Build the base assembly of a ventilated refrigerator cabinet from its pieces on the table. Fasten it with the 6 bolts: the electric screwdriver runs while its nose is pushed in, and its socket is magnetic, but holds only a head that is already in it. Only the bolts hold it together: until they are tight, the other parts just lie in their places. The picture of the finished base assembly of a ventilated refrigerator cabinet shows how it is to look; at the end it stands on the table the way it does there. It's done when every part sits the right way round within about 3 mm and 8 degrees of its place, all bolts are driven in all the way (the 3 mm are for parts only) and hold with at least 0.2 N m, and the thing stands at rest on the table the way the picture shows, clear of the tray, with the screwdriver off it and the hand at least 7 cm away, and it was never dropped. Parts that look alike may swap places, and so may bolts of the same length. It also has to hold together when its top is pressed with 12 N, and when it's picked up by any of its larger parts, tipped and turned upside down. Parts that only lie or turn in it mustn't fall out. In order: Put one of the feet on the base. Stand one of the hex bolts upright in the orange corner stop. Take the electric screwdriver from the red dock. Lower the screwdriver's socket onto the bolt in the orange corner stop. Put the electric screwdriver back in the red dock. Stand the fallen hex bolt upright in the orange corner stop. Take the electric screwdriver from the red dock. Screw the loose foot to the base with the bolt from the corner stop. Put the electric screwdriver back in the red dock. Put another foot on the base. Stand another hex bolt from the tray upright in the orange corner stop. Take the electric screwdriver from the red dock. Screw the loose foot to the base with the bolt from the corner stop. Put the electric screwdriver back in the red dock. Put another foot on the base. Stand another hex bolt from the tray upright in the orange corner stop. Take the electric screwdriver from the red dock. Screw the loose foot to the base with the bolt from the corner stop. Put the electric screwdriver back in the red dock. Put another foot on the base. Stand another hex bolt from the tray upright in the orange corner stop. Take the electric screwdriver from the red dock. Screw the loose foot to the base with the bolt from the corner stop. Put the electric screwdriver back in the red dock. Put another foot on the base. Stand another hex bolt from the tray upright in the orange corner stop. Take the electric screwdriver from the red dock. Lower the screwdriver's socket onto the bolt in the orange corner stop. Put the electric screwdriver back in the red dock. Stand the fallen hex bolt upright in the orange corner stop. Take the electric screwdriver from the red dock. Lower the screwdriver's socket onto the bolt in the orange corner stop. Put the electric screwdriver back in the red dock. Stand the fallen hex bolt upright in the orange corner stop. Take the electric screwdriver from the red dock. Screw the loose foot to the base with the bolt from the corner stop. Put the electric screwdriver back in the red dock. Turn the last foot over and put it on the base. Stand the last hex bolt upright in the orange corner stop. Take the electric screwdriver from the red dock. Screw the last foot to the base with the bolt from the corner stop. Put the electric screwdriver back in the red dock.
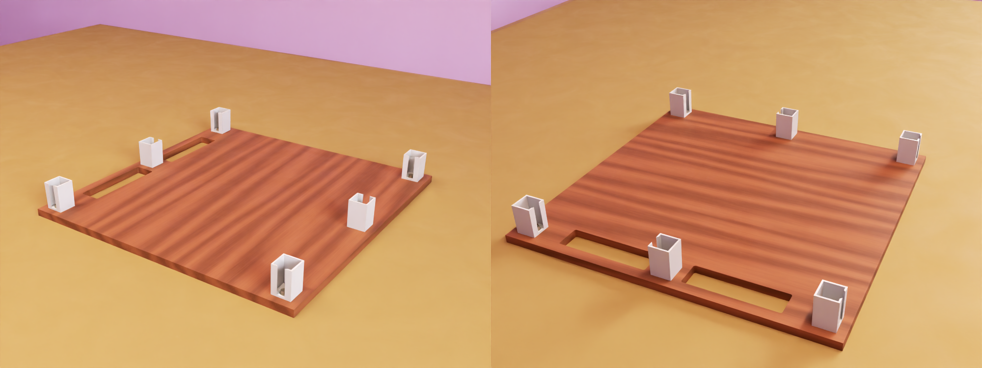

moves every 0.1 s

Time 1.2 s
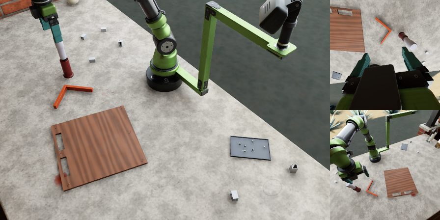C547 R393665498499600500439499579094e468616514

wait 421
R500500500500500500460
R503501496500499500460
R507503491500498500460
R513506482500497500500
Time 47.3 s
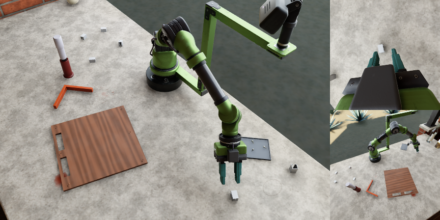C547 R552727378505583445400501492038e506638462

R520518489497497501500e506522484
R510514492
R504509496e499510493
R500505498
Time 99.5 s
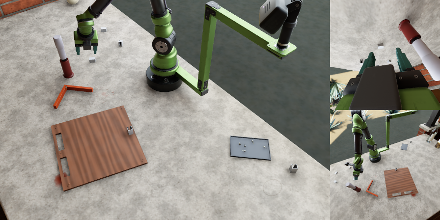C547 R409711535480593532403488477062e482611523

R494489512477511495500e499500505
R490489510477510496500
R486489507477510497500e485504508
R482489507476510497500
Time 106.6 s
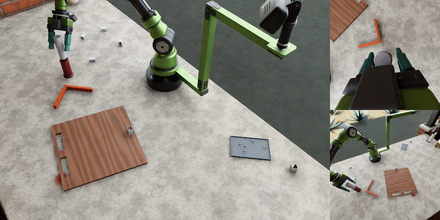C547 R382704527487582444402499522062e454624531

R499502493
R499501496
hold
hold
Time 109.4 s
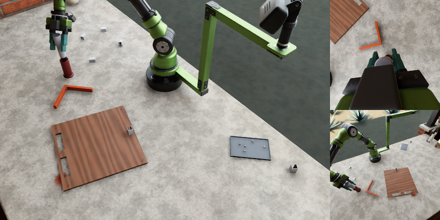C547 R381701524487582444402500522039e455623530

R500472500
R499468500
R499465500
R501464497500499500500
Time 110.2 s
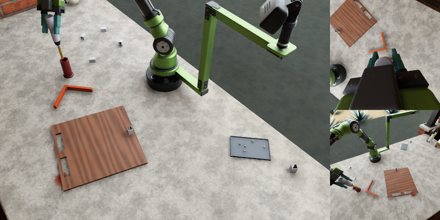C547 R383676517491582443401501516039e461619528

R506515464500493500500
R506526466500494501500
R506533472501495501500
R505534480501496501500
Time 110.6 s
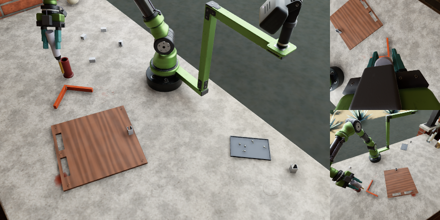C547 R385687503496582443400500507039e461619524

R504529486501498501500
R503522492500499501500
R501513497
R500506500
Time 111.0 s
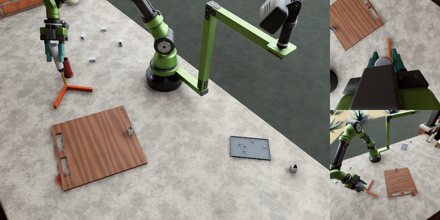C547 R386697498497582443400499504039e459620523

R500502500
hold
hold
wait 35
R500500500
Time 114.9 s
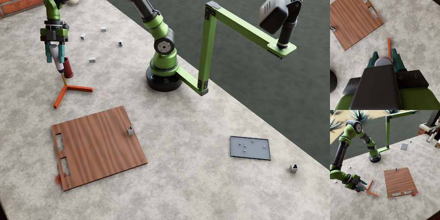C547 R386698498496582443400499505039e459620523

R500502500
R500504500
R500505500
R500504500
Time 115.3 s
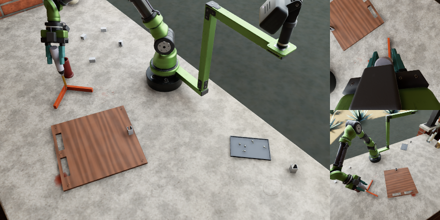C547 R386700498496582443400499505039e459620523

R500503500
R500502500
R500504500
R500505501
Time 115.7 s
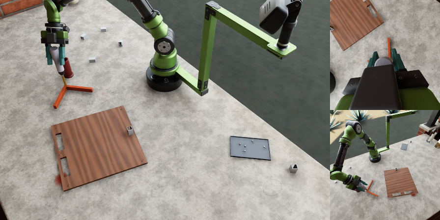C547 R386700498497582443400499505039e458620523

R500505501
hold
R500504500
R500504500
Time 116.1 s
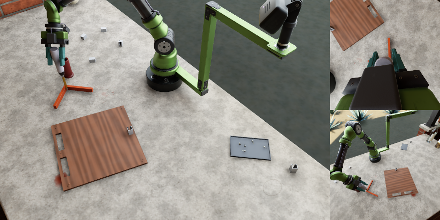C547 R386701498497582443400499505039e458621523

R499503502
R501501501500499500500
R501499501500497500500
R501499501500494500500
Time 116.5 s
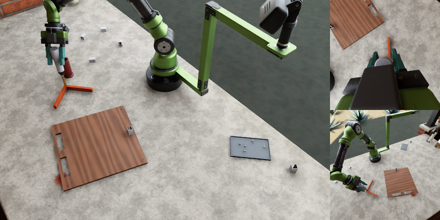C547 R386701499498582443400499501039e457621523

R501499500500491500500
R502499500500489500500
R502499500500488500500
R502499500500488500500
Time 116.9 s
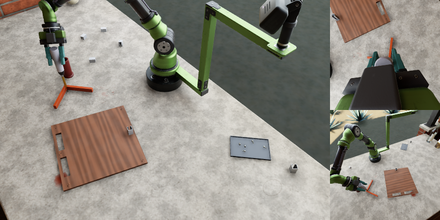C547 R387701499508582443401499485039e454623524

R502499501500489500500
R502499500500492500500
hold
hold
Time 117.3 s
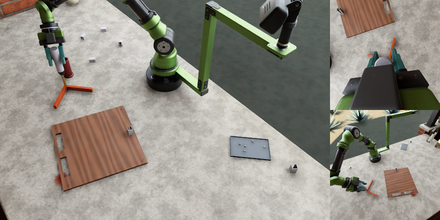C547 R388701499513582444403499476039e452625525

hold
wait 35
R500497501
R500494500
R501490499
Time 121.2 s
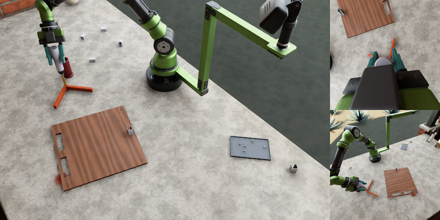C547 R388699499513582444403499476039e452624525

R504486497500499500500
R509483492500498500500
R516482485501497500500
R525483476501496500500
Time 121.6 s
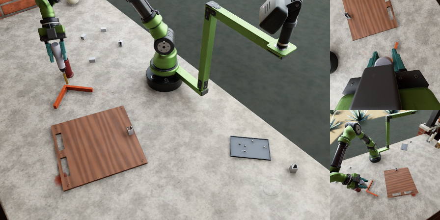C547 R393692494515583446404499472039e457621523

R532485470501495500500
R537487467501494500500
R539489467501494500500
R539491466501494500500
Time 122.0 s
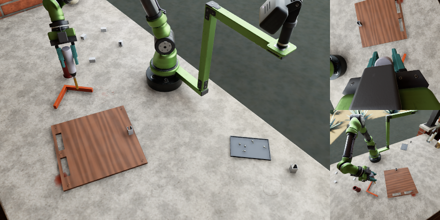C547 R410687479519583448407499465039e470615520

R540492466501494499500
R541493466500494499500
R542494467500494500500
R543495467500494500500
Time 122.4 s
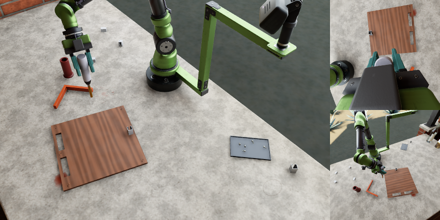C547 R428685464524584451410500456039e482612518

R543496467499493500500
R542497468499493500500
R542498468499494500500
R543500468499494500500
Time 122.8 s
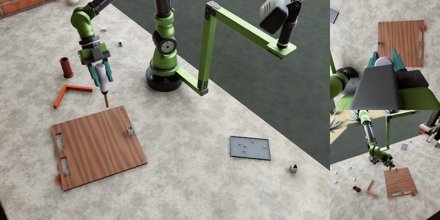C547 R447684450529583452415499448039e491610518

R543502470499493500500
R539505473499494499500
R533508477500495499500
R524510483500496500500
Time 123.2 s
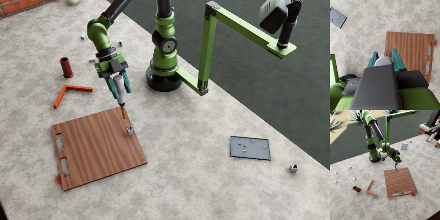C547 R463687439533583454420499440039e494610517

R516511489499497500500
R507510495
R502507499
hold
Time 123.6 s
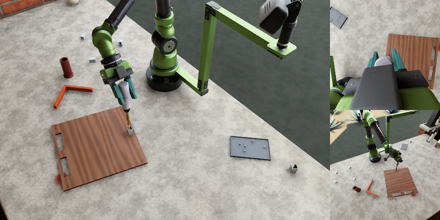C547 R466691437534582454421499439039e492610516

hold
hold
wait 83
R496499502501501500500
R491498505501502500500
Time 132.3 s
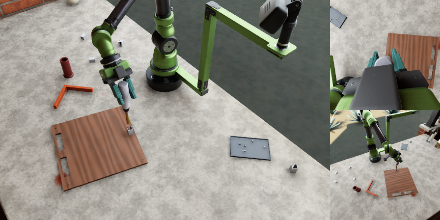C547 R465691438534583455420499440039e492610516

R481497511501504500500
R471496517501507500500
R462495522501509500500
R457494527501510500500
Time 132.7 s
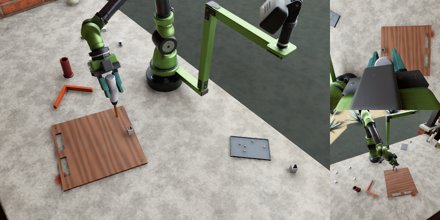C547 R451689446529583452414500449039e491610517

R454495530501511501500
R453496531500512501500
R454497531499512501500
R455497532498512501500
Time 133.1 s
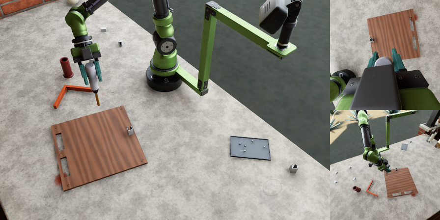C547 R431688459519583447406499465039e487611517

R456498532498512501500
R457499533498511501500
R457501533499511500500
R457503534499511500500
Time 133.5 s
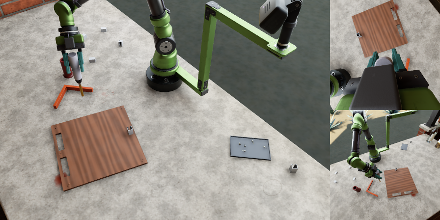C547 R412688473509581443402498481039e479612518

R458504536500511500500
R460504537500511500500
R463506536500510500500
R466509534501510500500
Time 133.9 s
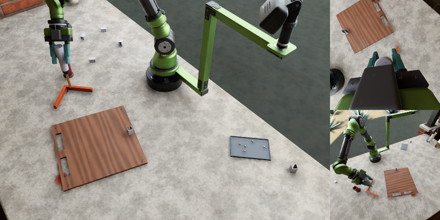C547 R395691489501581442400498497039e468616521

R473512528501508500500
R480513520501506500500
R489511511
R496509504
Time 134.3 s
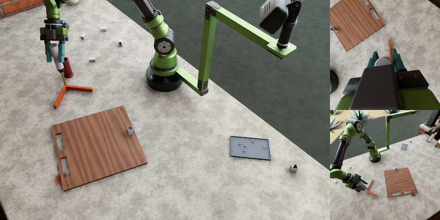C547 R387696497497582443400499504039e461619523

R499506501
hold
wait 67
R500500500
R501502500
